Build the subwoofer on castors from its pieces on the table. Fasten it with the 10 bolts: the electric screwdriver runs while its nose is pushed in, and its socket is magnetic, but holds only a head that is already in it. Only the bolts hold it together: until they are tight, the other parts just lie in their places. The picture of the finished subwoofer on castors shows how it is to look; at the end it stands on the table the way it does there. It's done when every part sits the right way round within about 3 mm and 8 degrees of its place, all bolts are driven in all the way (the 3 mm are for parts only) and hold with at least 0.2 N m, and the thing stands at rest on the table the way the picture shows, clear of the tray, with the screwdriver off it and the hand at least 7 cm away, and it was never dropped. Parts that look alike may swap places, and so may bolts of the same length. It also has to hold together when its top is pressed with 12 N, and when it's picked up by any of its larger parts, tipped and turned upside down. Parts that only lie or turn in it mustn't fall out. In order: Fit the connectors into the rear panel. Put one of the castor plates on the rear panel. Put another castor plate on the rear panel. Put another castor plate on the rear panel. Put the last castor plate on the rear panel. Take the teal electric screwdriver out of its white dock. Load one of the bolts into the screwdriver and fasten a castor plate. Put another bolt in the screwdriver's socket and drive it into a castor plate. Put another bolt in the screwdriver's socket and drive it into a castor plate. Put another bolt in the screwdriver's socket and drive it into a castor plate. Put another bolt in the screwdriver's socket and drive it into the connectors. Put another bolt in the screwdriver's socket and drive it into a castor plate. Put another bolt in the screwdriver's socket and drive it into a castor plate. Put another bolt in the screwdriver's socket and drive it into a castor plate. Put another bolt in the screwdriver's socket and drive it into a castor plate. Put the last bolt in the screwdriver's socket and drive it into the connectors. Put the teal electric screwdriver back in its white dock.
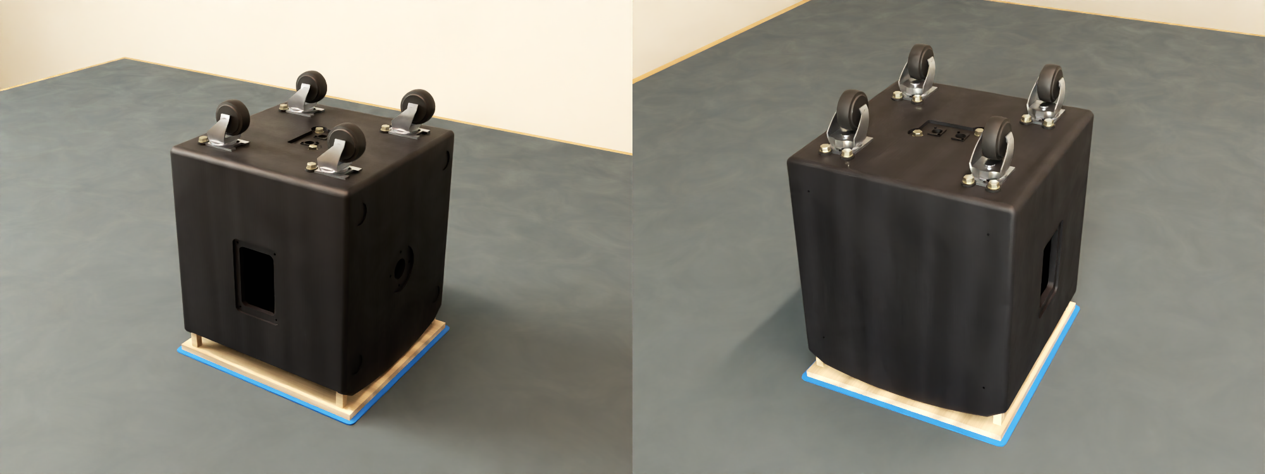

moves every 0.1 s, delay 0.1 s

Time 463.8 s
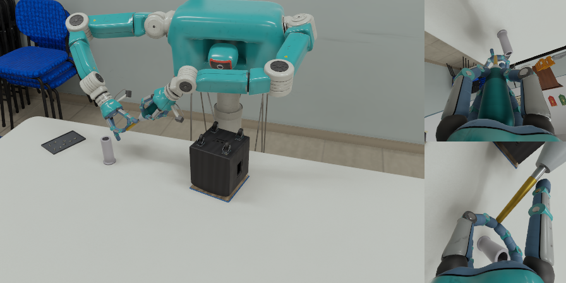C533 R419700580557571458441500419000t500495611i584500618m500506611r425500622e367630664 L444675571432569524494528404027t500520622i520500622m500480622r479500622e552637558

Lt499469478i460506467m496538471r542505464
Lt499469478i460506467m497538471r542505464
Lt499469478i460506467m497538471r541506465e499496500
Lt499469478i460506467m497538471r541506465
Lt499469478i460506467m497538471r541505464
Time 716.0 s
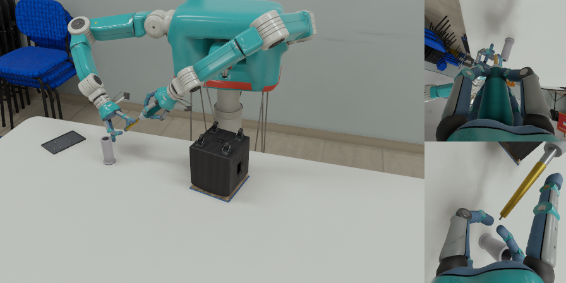C533 R417702581557571458441500419011t500487611i592500612m500512611r407500612e368635667 L444675573429566524548570448026t500520622i520500622m500480622r479500622e543600563

Rr497500497 Li458504464m502539469r540504465
Rr497500497 Li458504464m502539469r540504465
L501497501i459504464m502539469r540504465
Li459504464m502539469r541504465
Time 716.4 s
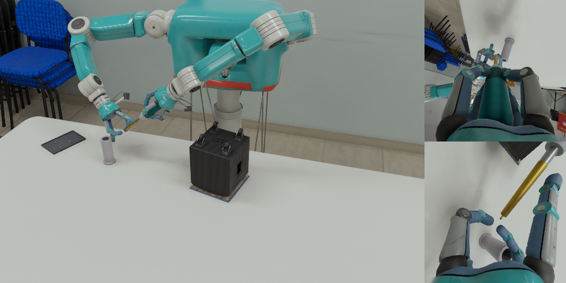C533 R417702581557571458441500419011t500487611i592500612m500512611r407500611e368634666 L445675573429566524548570448026t500520622i520500622m500480622r479500622e544600563

Li458504464m502539469r540504465
Li458504463m502539468r540504465
Li459504464m502539469r540504466
Li459504464m502539469r540504465
Li459504464m502539469r541504465
Li458504464m502539469r540504466
Li458504464m502539469r540504466
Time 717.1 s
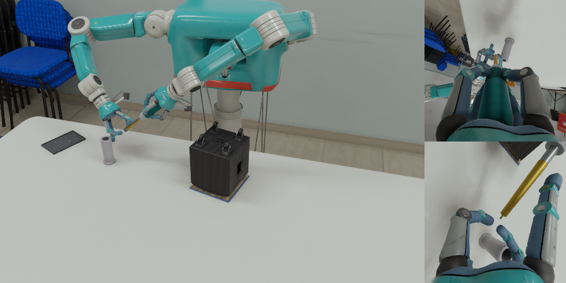C533 R417702581557571458441500419011t500487611i592500612m500512611r407500611e367634666 L445675573429566524548570448026t500520622i520500622m500480622r479500622e544600563

Li458504464m502539469r540504466
Li459504464m502539469r541504466
Li459504464m502539469r541504466
Li458504464m502539469r540504466
Li458504464m502539469r540504466
Li458504464m502539469r540504466
Li459504464m502539469r540504466
R499498501 L502496500i459504464m502539469r540504466
R493498504502501502500 L505493499i458504464m502539469r540504466
R485498507504501504500 L510488498i458504464m502539469r540504466
R475497512506502507500 L518481496i458504464m502539469r540504466
